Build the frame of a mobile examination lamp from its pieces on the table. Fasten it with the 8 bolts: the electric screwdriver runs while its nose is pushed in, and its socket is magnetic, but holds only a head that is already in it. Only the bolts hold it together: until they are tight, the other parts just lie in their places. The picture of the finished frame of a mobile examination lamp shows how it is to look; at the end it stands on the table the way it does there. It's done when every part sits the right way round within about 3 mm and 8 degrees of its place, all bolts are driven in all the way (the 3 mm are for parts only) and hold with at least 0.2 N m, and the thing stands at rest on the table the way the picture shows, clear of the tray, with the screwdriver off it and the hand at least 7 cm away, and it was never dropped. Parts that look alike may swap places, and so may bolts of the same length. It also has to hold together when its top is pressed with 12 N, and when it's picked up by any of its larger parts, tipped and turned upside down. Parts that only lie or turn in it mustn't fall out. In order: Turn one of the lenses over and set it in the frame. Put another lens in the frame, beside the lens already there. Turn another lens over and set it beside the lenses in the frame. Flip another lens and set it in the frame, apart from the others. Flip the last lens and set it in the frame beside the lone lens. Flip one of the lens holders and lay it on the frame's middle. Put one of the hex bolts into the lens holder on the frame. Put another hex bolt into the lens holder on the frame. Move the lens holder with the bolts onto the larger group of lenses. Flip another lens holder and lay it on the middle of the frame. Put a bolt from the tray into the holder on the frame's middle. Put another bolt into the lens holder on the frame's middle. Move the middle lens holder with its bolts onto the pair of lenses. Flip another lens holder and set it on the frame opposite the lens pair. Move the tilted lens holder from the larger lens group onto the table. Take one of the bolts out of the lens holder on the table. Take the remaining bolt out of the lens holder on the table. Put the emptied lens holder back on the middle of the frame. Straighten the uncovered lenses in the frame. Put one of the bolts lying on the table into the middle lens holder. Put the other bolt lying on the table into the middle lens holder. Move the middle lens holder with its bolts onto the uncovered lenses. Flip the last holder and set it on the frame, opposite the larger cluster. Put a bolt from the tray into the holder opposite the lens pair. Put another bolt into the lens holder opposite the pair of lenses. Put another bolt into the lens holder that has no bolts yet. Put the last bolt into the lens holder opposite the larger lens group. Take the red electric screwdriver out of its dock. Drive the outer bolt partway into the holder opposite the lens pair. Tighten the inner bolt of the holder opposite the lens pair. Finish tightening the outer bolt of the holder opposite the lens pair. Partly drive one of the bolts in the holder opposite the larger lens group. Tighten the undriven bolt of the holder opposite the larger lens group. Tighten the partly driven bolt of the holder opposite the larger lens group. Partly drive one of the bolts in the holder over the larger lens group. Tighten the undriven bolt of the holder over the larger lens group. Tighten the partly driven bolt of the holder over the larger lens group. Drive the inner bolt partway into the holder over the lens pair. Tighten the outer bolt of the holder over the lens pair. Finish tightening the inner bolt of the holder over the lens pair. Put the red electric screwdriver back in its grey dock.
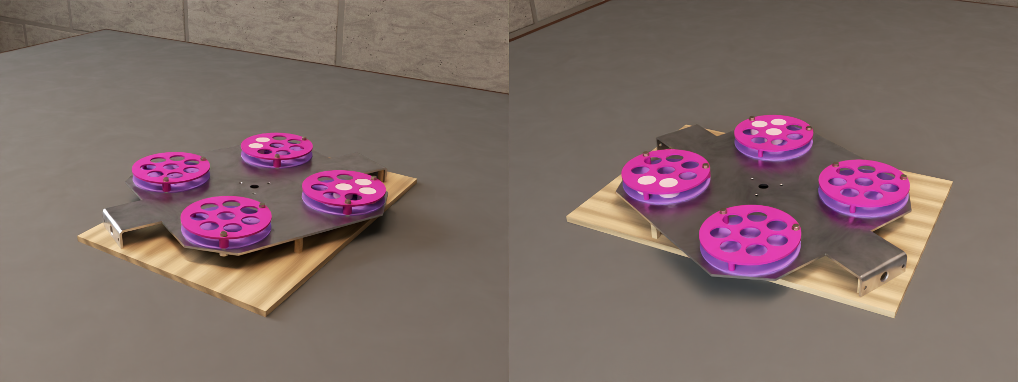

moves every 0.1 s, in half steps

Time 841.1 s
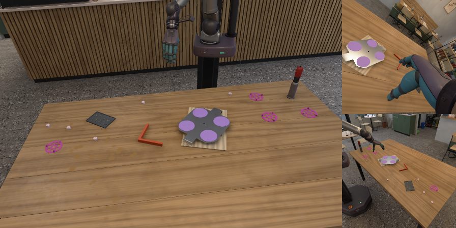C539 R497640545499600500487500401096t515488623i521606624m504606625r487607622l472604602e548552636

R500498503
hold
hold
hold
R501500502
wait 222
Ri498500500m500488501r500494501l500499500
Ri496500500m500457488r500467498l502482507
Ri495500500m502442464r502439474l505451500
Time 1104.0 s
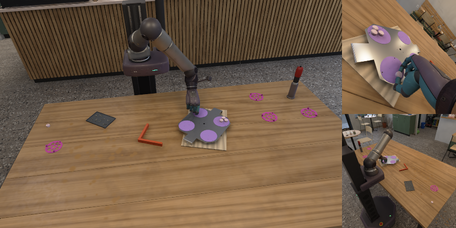C539 R525715518499600499508499400007t517531607i518562608m506545565r490542558l479541553e471595522

Rt500498500i500502500
Rt500495501i500504500
Rt499494500i499507499m500500502r500500502l500500502
Ri499505500m500499505r500498503l500500503
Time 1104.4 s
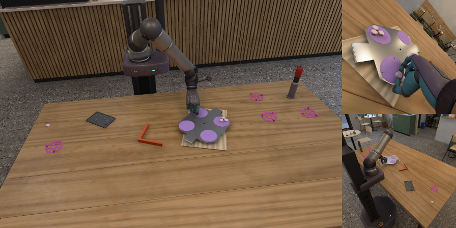C539 R525715518499600499508499400014t517526607i518566607m506545566r490542559l479541554e471595522

Rt500497500m500499507r500497504l500500503
Rt501500500r500498503
Rm500500504r500500502l500500502
Rt500501500r500500502
Rr500500502
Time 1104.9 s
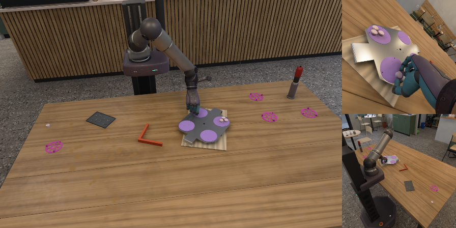C539 R525715518499600499508499400016t517525606i517568607m506543574r490539564l478541558e471595522

Rl500499501
Rr500501502l501498502
hold
hold
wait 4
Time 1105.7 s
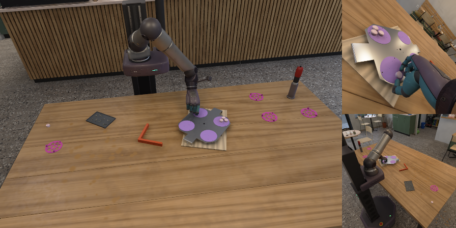C539 R525715518499600499508499400016t517525606i517568607m506543574r490540566l479539560e471595522

hold
hold
hold
hold
hold
hold
Ri500500501
hold
hold
hold
Ri499501500
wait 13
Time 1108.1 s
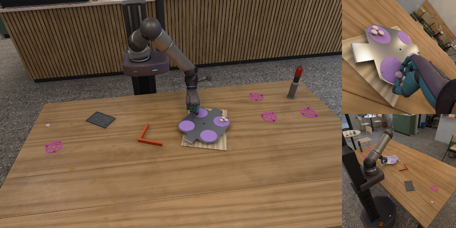C539 R525715518499600499508499400016t517525606i517569608m506543574r490540566l479539560e471595522

hold
hold
hold
hold
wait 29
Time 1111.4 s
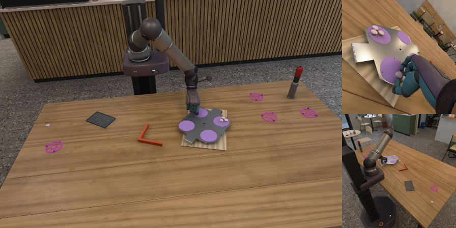C539 R525715518499600499508499400016t517525606i517569608m506543574r490540566l479539560e471595522

hold
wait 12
R498496501
R497492502
R494486502
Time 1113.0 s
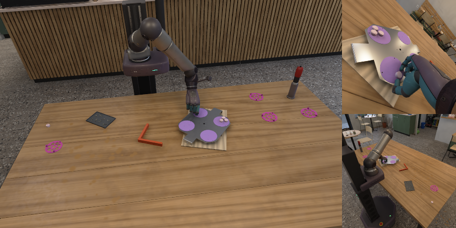C539 R525715518499600499508499400016t517525606i517569608m506543574r490540566l479539560e471594523

R490480503503502500500i500499500
R474476499504504502500
R456472494507508503500
R430476492511512505500
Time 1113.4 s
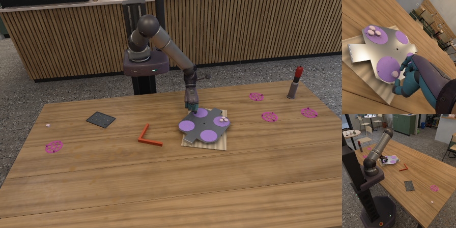C539 R522712518498600501506501400016t517525606i517568608m506543574r490540566l479539560e468591524

R406484489515516507500e425466502
R385490487517520507500
R371494485519522506500i500501500
R362496487521522505500
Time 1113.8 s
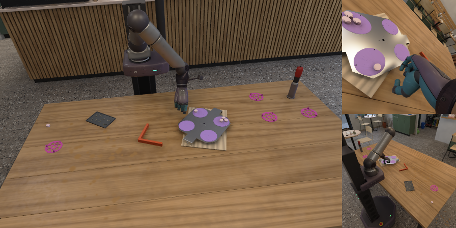C539 R509710517496600508498508400016t517525606i517568608m506543574r490540566l479539560e455585524

R360498488520524503500
R360500488518524502500e398468520
R359500489516524501500
R359500489514522499500
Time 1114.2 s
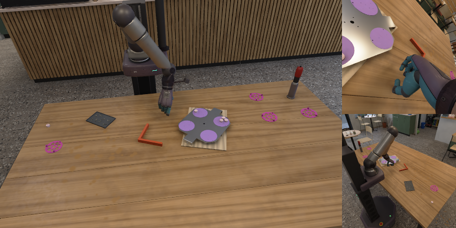C539 R487710515496598519485518403017t517525606i517569608m506543574r490540566l479539560e440580527

R357500490513522498500
R357500490510522497500
R357500490509522496500e411474547
R357500490506520495500
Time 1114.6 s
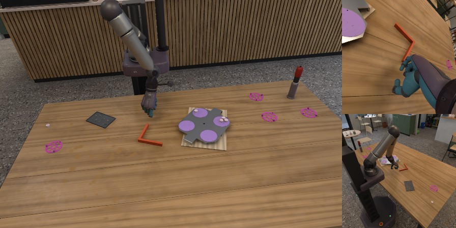C539 R462710513501596527473526407017t517525606i517569608m506543574r490540566l479539560e426575534

R357500490505520494500
R355500491504520495500
R357498490502520496500e433484554
R357498490499518496500
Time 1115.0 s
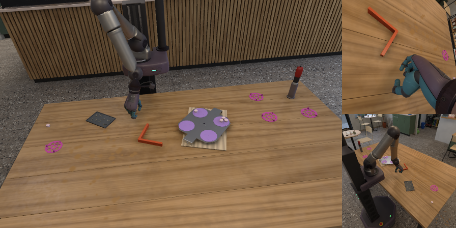C539 R440710512507595529464530412017t517525606i517569608m506543574r490540566l479539560e414572542

R359498489498516494500
R357498490496516495500
R357496490495516496500e454494546
R357496490493514497500
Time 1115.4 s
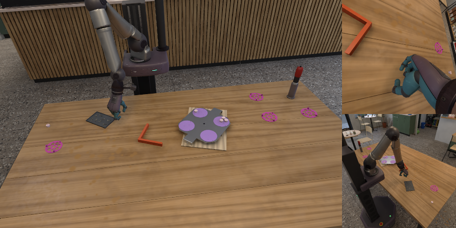C539 R418710510512595527457530415017t517525606i517569608m506543574r490540566l479539560e406570550

R360496490492512499500
R360496490492510499500
R360496490490510500500
R358498492490508500500
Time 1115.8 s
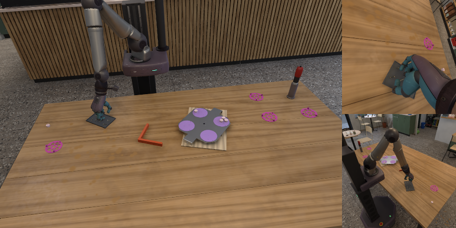C539 R396710508515596522452527416017t517525606i517569608m506543574r490540566l479539560e400571555

R358498492488508501500
R358498492487506502500
R360496490488504504500
R360498490486502505500
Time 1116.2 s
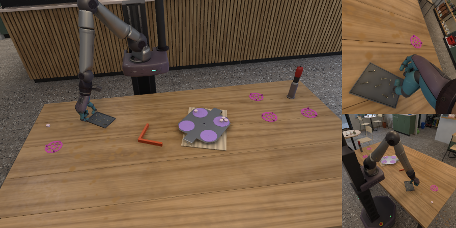C539 R374710507515598516449521417017t517525606i517569608m506543574r490540566l479539560e393574558

R360496490487500507500e455530513
R361498492487500507500
R361498492487498509500
R361498492488498511500
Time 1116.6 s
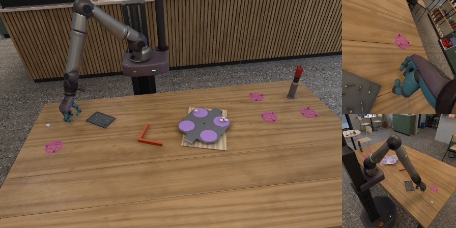C539 R354710505512599510449515416017t517525606i517569608m506543574r490540566l479539560e386579559

R360498495488496511500e453544510
R364498493488494511500
R368498492489492513500
R378498492491492511500
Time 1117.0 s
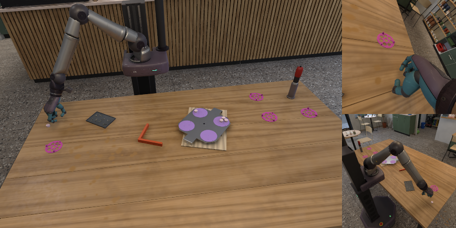C539 R330710504506600504451506413017t517525606i517569608m506543574r490540566l479539560e379586560

R394498493493494510500
R418498495494496509500
R442498498495496506500
R464498499
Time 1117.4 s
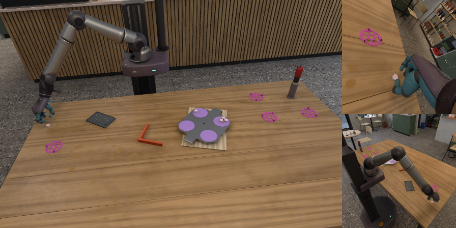C539 R315710503501600501453501412017t517525606i517569608m506543574r490540566l479539560e374593560

hold
hold
hold
hold
hold
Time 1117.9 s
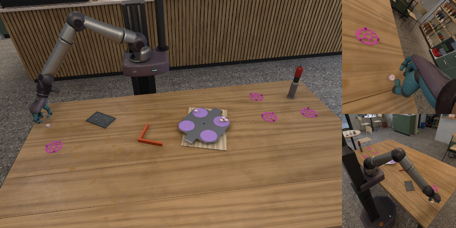C539 R312710502500600500454500411017t517525606i517569608m506543574r490540566l479539560e373594561

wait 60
R501498502502500503500
R501498502504500505500
R503500500509502509500
R503502500512502513500
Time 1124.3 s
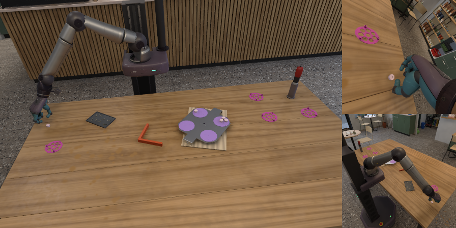C539 R312710503498600503454501411017t517525606i517569608m506543574r490540566l479539560e374594560

R502506499520502520500
R502508499524504527500
R503510498526502533500
R503508498525502538500
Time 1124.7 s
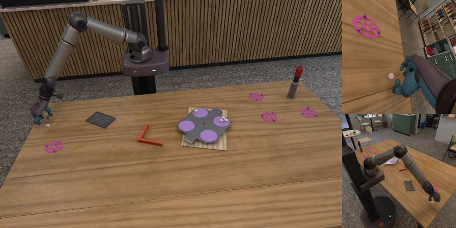C539 R312711502484598515452506413017t517525606i517569608m506543574r490540566l479539560e379593552

R503510500525500541500
R503510500524500544500
R504512502523498545500e511510477
R504512502520496545500
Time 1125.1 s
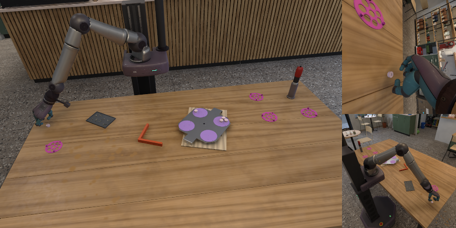C539 R311713503462589527451506413017t517525606i517569608m506543574r490540566l479539560e383593546

R504514502516494543500
R504514502513494542500
R506518501511494539500
R506520501509494533500
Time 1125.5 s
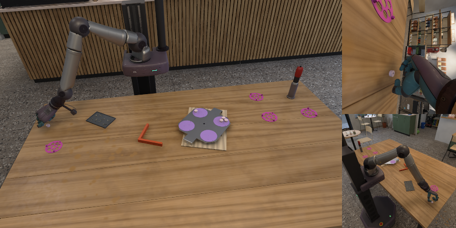C539 R311715503443576532452502412017t517525606i517569608m506543574r490540566l479539560e382596545

R503522500507496527500
R503524500507496520500
R502524503505498514500
R502520503
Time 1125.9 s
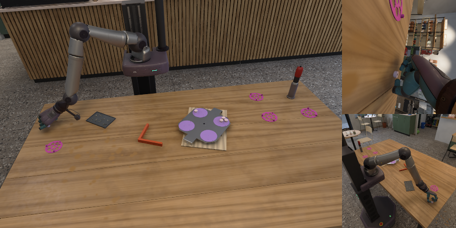C539 R311719503435568534454500411017t517525606i517569608m506543574r490540566l479539560e381602541

R501514502502500506500
hold
R501502502
hold
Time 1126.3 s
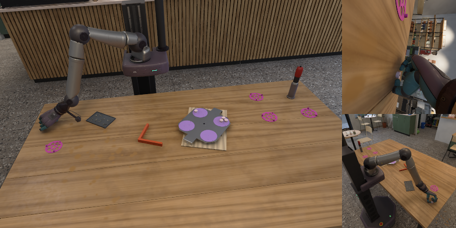C539 R310720503434567534454500411017t517525606i517569608m506543574r490540566l479539560e381604540

hold
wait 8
Rt501505500i501495500
hold
Rt500504500i500495500
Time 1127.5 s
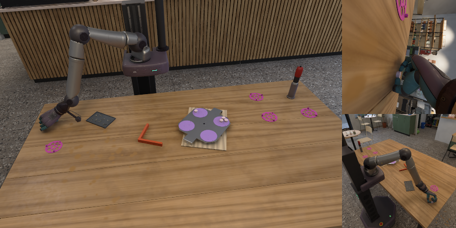C539 R311720503434567534454500411011t518528606i518565608m506543574r490540566l479539560e381604540

Ri500495500
Rt500501500i501495500
Rt500499500i500499500
Rt500500499i500498498m500500499r500500499l500500499
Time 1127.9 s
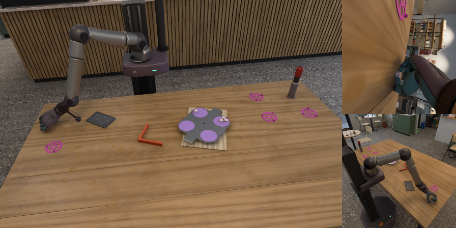C539 R311720503434567534454500411009t517529607i518562608m506543574r490540566l479539560e381604540

Rt500502498i500498498m500500497r500500497l500500497
Rt501504499i501496499
Rm500500497r500500497l501500497
Rm500500497r500500497
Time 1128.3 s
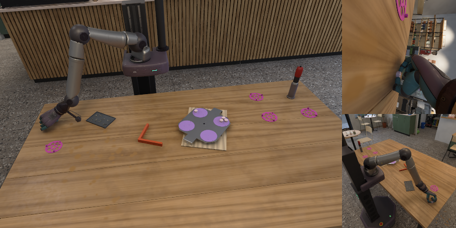C539 R311720503434567534454500411007t518530606i518561608m506544570r490540562l479539556e381604540

Rt500502499m500500497l500501498
Rm500500497r500501498
Ri500496498l500501499
Rm500501499r499501498l500501499
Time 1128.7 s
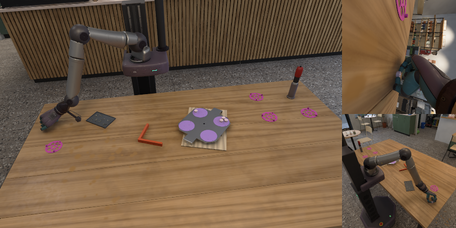C539 R311720503434567534454500411007t518531606i518561608m506544567r491541560l479540555e381604540

hold
Rr500501499
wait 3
R501496502499500498500
R500494503496500495500
R500490503493500487500
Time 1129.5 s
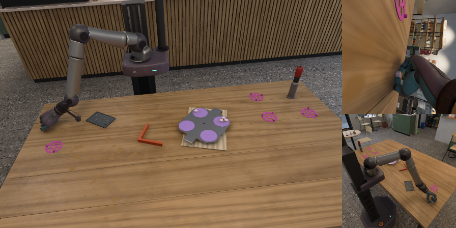C539 R311720503435568534454500411007t518531606i518561608m506544567r490542559l478541554e381604540

R500488503490500480500
R500488503484500472500
R500490503483500466500
R500492503479500461500
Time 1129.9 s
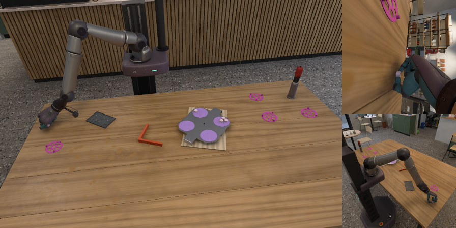C539 R311719503446579528454500411007t518531606i518561608m506544567r490542559l478541554e379600546

R500492503478500459500
R501494502479500458500
R500494503479500458500
R500494503479500458500
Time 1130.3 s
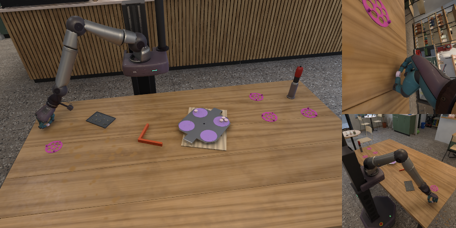C539 R311719503462590520454500411007t518531606i518561608m506544567r490542559l478541554e374598555

R500496503477500458500
R500496503477500458500
R500496503477500458500
R500498503477500458500
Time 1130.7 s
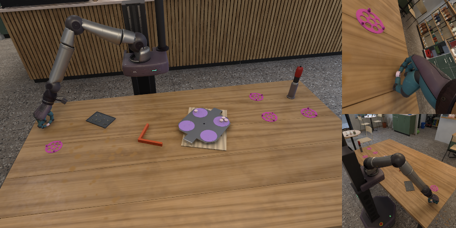C539 R312720503487599507454500411007t518531606i518561608m506544567r490542559l478541554e368600565

R500498503477500458500
R500498503478500456500
R500498503478500456500e476538525
R498498501478500456500
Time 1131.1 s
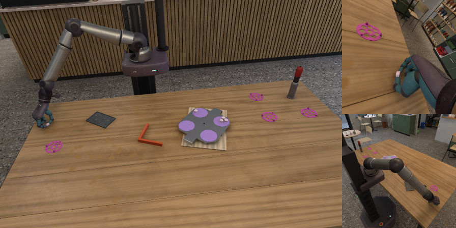C539 R313720502510599495454500411007t518531606i518561608m506544567r490542559l478541554e364605572

R500500503478500459500
R498502501478500459500
R500502503478500459500
R500502503478500459500
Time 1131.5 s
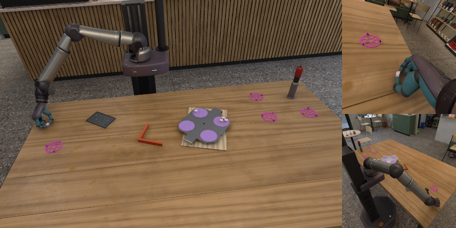C539 R313720502532593484454500411007t518531606i518561608m506544567r490542559l478541554e360613575

R500502503481500460500
R500504503484500467500
R501506502486500473500
R503506500490500483500
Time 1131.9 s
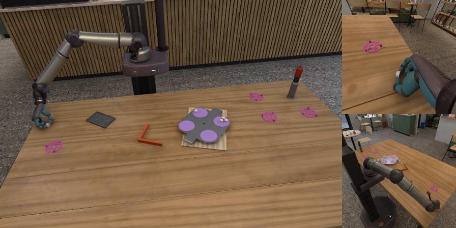C539 R313721502548584476454500411007t518531606i518561608m506544567r490542559l478541554e357623576

R501504502493500487500
R501502502
hold
hold
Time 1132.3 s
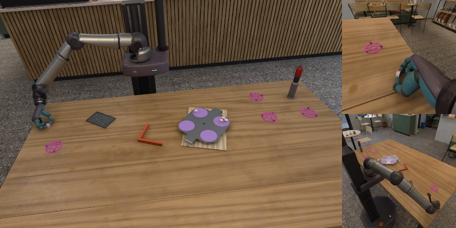C539 R314721502551582474454500411007t518531606i518561608m506544567r490542559l478541554e357626577

hold
hold
hold
hold
hold
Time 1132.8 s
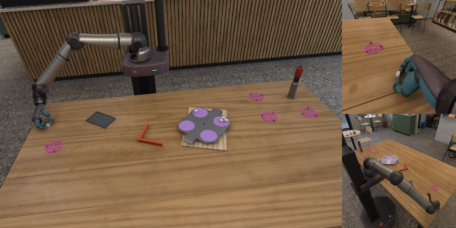C539 R314721502551582474454500411007t518531606i518561608m506544567r490542559l478541554e357626577

Rt499501499
hold
hold
Ri501498499
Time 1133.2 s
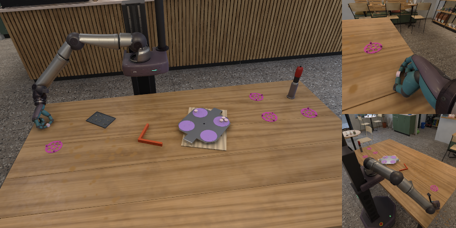C539 R314721502551582474454500411007t517531606i518561608m506544567r490542559l478541554e357626577

Rt500501500i500499500
Rt501498500i500501500
Rt500496502i499503500
Rt499494501i499506499m500500501r500500501l500500501
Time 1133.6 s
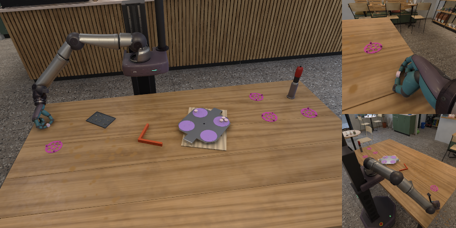C539 R314721502551582474454500411012t518528607i518564608m506544567r490542559l478541554e357626577

Rt499495500i499506499m500499504r500500502l500499502
Rt500499499i500503500m500499505r500500503l500499504
Rm500500505r499500503
Rl501499503
